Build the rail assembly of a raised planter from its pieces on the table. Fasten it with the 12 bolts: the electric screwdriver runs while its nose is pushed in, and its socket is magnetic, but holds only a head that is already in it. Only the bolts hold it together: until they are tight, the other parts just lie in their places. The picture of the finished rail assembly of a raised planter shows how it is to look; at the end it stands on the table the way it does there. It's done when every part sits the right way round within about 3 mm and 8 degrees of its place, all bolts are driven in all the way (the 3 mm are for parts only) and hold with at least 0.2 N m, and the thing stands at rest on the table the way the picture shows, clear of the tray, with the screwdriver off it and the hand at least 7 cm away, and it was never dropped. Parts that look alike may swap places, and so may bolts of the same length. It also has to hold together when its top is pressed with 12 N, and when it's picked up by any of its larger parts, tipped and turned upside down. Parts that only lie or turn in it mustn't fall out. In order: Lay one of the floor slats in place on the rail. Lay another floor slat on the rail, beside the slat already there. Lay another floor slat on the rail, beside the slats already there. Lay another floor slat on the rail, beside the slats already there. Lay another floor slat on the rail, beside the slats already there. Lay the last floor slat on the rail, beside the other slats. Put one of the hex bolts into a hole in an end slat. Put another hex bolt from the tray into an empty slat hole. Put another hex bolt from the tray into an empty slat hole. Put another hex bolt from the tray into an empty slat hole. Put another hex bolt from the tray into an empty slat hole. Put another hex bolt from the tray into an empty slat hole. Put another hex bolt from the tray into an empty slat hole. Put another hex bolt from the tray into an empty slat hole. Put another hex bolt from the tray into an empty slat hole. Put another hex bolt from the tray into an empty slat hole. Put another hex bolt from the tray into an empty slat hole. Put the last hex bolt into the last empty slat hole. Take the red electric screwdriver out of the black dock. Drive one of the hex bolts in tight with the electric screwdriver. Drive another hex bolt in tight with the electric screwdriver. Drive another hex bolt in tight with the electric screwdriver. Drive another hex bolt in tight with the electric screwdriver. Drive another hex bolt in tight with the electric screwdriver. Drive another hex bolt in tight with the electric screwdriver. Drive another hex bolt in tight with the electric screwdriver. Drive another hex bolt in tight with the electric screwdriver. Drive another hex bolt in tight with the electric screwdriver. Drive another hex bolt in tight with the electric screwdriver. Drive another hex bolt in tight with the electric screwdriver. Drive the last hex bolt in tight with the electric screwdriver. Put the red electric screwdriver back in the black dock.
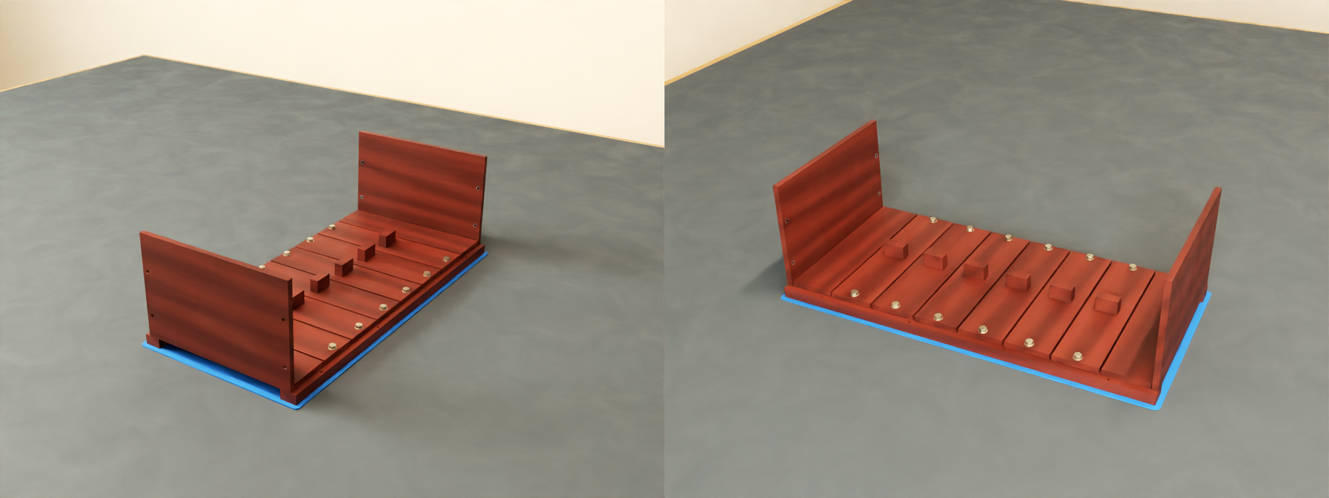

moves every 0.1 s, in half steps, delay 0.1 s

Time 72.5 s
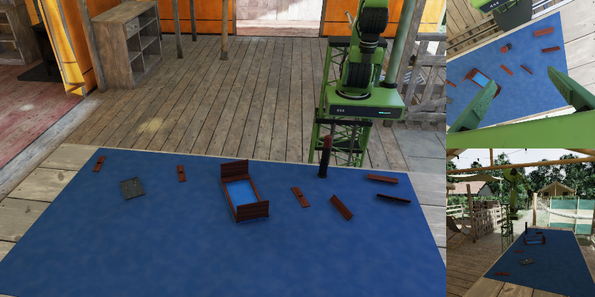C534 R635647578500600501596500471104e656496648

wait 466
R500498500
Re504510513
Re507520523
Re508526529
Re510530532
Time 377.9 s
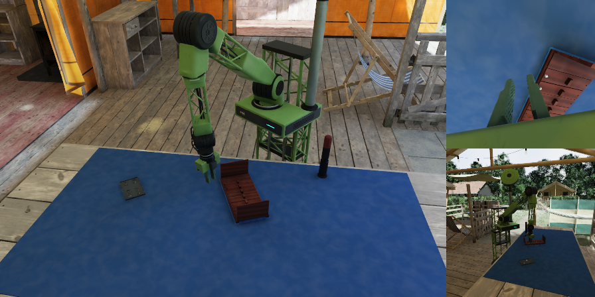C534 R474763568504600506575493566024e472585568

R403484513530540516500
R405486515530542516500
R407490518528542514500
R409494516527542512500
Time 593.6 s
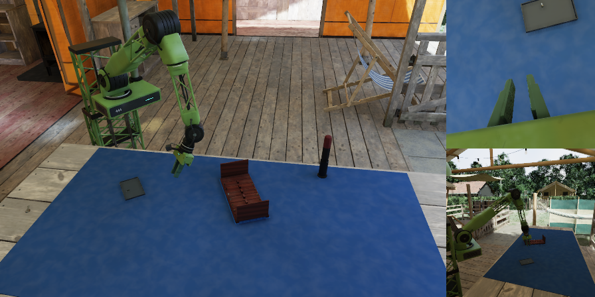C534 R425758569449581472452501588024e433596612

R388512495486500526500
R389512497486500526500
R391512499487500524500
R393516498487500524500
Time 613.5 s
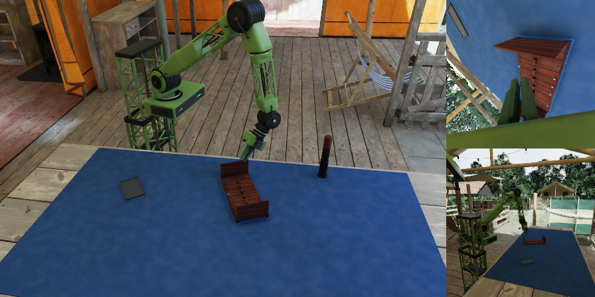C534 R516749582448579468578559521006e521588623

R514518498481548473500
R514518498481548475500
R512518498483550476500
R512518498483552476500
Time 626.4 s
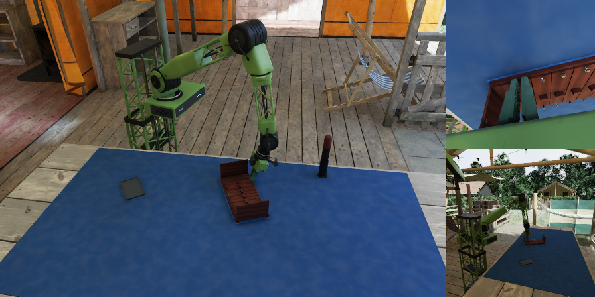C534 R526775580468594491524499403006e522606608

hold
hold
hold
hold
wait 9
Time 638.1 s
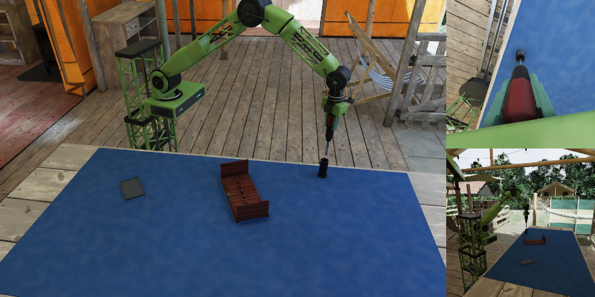C534 R617707593501600500548500412034e531586642

hold
R500498502
hold
R500496500
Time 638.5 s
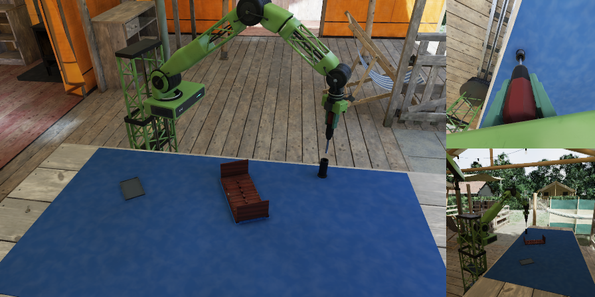C534 R617707593501600500548500412034e531586642

hold
B501500499
B504501496
R500498500 B508503491
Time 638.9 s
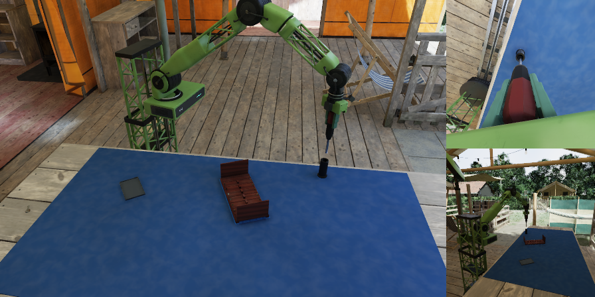C534 R617707592501600500548500412034e531586642

B513504486
B519505482
B523507477
B528509472
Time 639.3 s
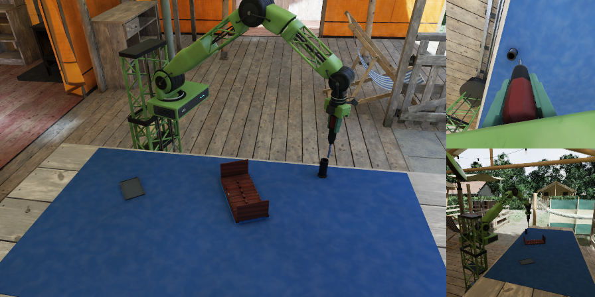C534 R618707579501600500543500410034e534586633

B532511468
B537514464
B541516460
B544519457
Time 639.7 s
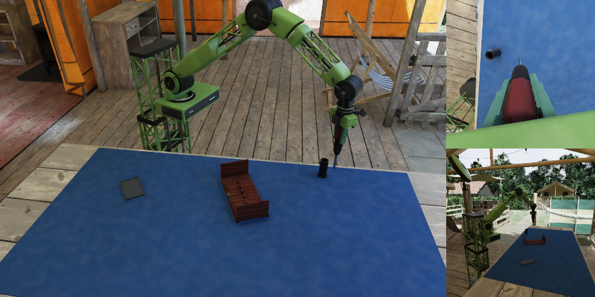C534 R619707554501600500533500406034e541586617

B547523453
B550526450
B553529448
B555533446
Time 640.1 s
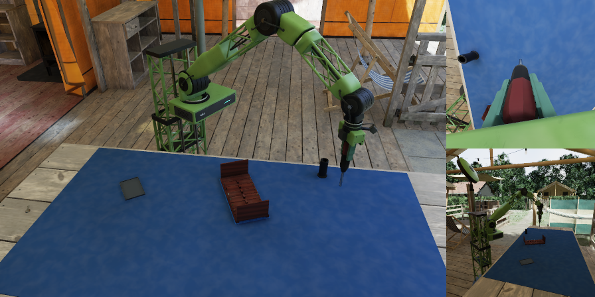C534 R617707523501600500518500402034e550586596

B556538443
B556541441
B556544440
B555548440
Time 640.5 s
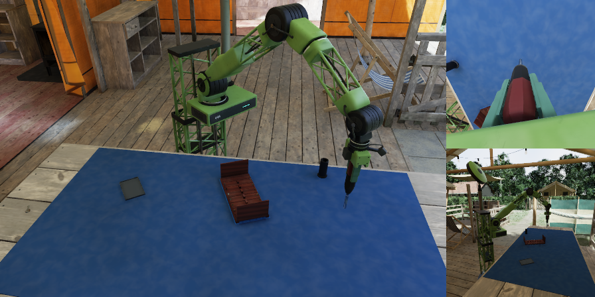C534 R611707490501600500501500400034e558586575

B553551440
B550554440
B547555439
B545556440
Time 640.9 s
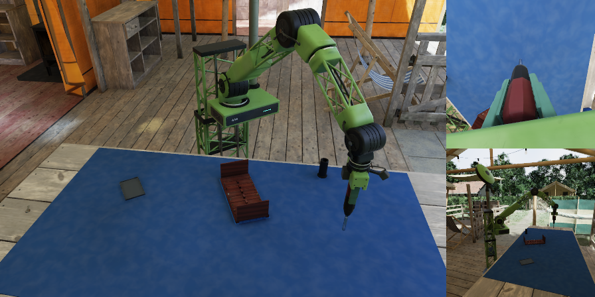C534 R602707464501600500482500402034e565586557

B541557442
B537557443
B532556445
B528554447
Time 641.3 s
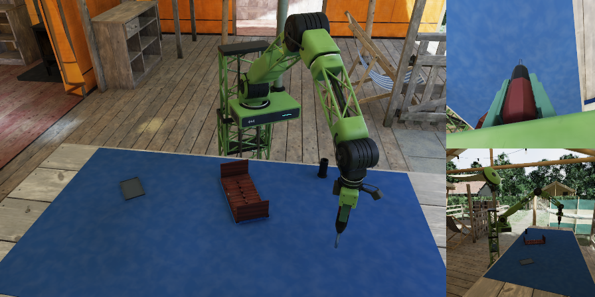C534 R589707446501600500466500406034e569586544

B525552450
B521549453
B518546456
B515542460
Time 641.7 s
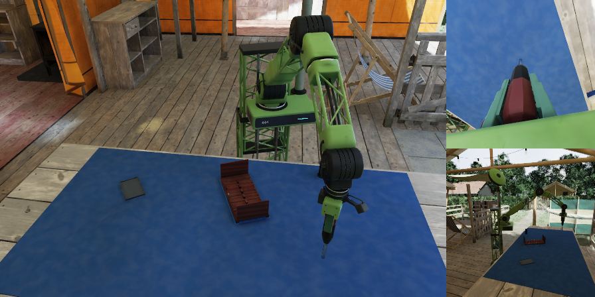C534 R575707437501600500451500413034e571586537

B512538464
B509534468
B507529472
B505524476
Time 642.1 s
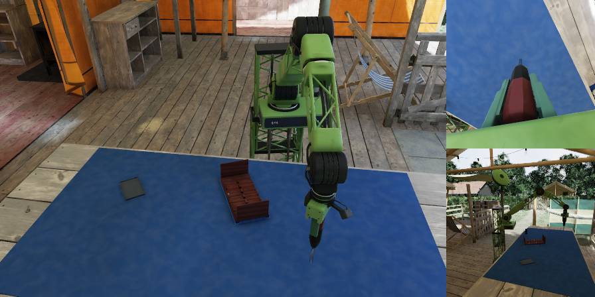C534 R567707435501600500444500417034e571586534

B504519481
B503514486
B501510491
B501505495
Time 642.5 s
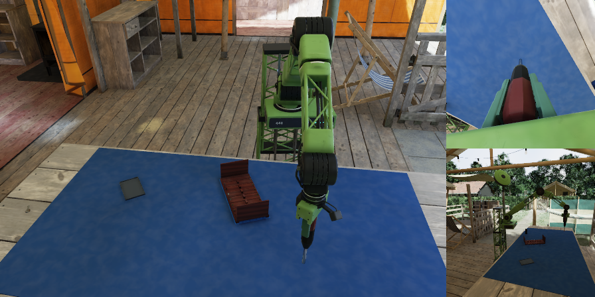C534 R562707435501600500440500420034e571586534

B501503497
B500505495
B501510491
B503515486
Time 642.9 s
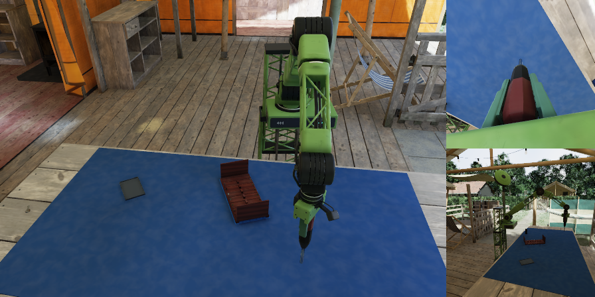C534 R559707435501600499438500421034e571586534

B503520481
B503525477
B503530473
B503535468
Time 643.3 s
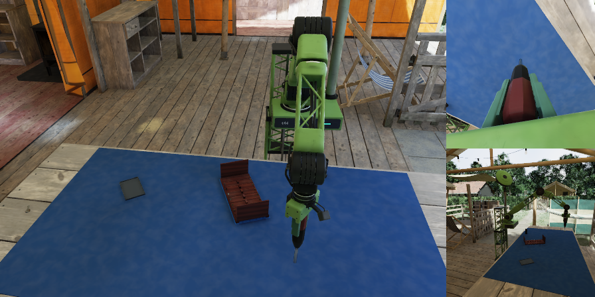C534 R553707435501600499434500425034e571586533

B503540464
B502544461
B501549458
B499553455
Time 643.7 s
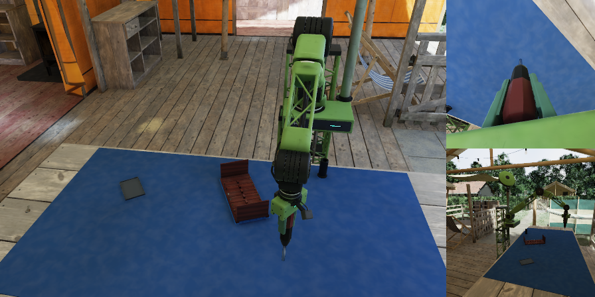C534 R542707439500600499424500435034e572586534

B497557452
B495561450
B492564447
B489566445
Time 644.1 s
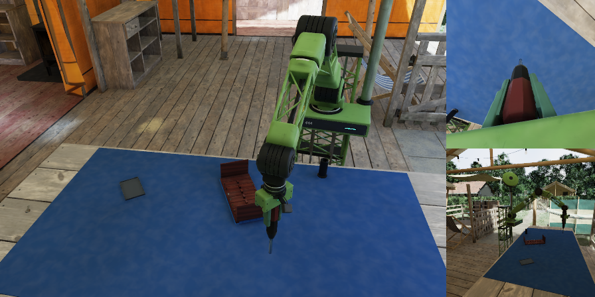C534 R532707450500600499415500448034e576586538

B487568444
B483569443
B479570442
B476570442
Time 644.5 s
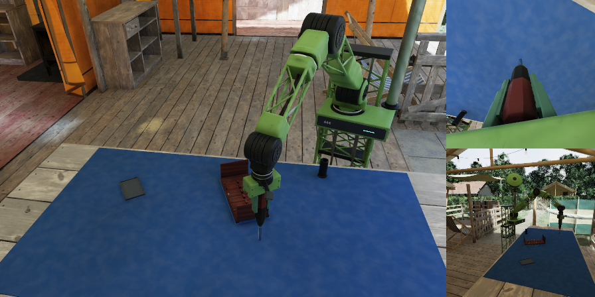C534 R526707465500600499408500461034e584586546

B473568442
B470567442
B468565442
B466562443
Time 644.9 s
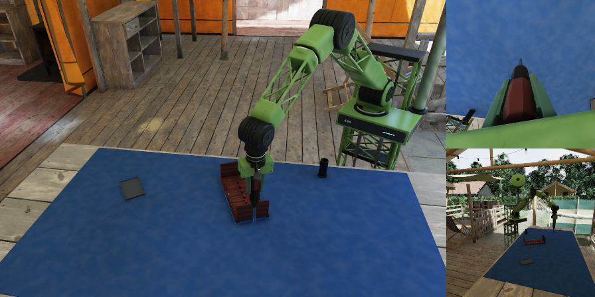C534 R524707488500600499402500478034e595586558

B464558445
B463554447
B463550449
B463546451
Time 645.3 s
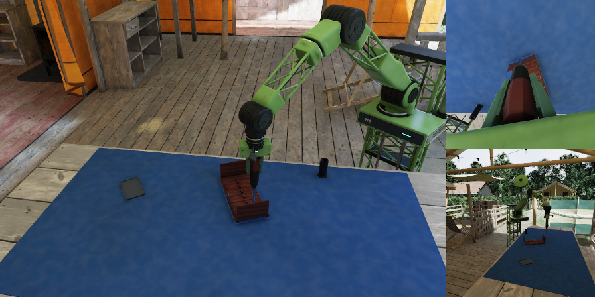C534 R526707515500600499400500494034e607586572

B464541454
B466537457
B467533460
B469528464
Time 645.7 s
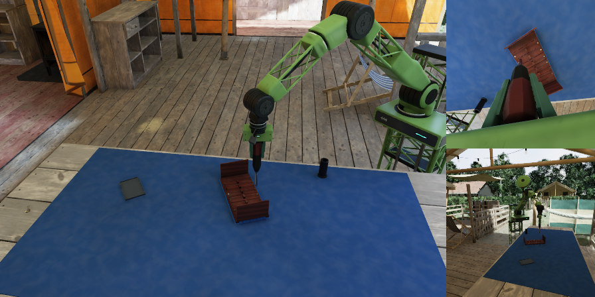C534 R530707540500600499400500508034e619586586

B472524468
B476520471
B479517475
B482514480
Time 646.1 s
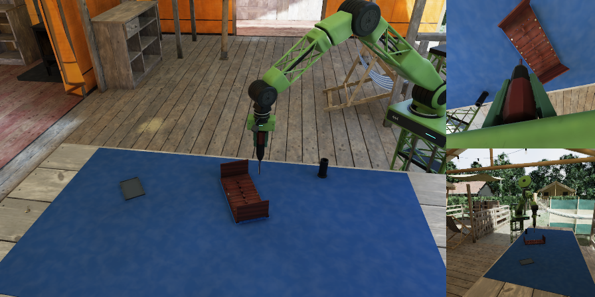C534 R535707560500600499401500517034e627586596

B486510485
B490507489
B495504493
hold
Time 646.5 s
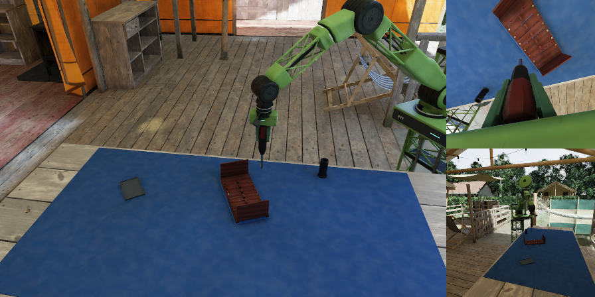C534 R537707566500600499402500520034e631586600

hold
hold
hold
hold
hold
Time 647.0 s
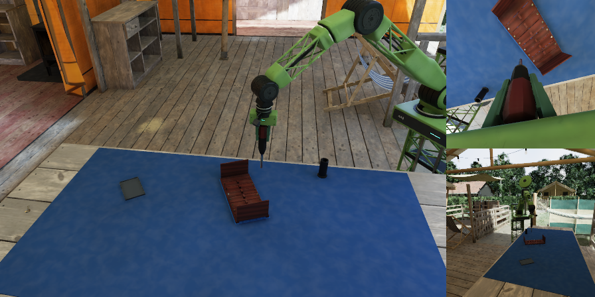C534 R537707566500600499402500520034e630586600

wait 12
R500494502
R497488506
R490490513
R480506528500498500500
R468530540
